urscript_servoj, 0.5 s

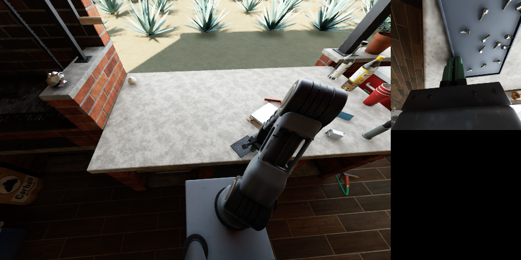R joints 36 34 123 1 22 -155, 357 -215 15, 0 1 -100, 88 47 0, 3. Torso joints 458. Base. Head -4 54. Camera 13 162 716, 59 -4 -81, -7 -100 0
servoj([0.6309, 0.5977, 2.1536, 0.0152, 0.3908, -2.7093])
rq_move(248)
set_torso([0.458])
set_base([0.000, 0.000, 0.0000])
set_head([-0.0687, 0.9433])

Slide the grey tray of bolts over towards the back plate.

servoj([0.7235, 0.6116, 2.1224, -0.0036, 0.4034, -2.7808])
rq_move(254)
set_base([0.000, 0.000, 0.0002])
set_head([-0.0708, 0.9427])
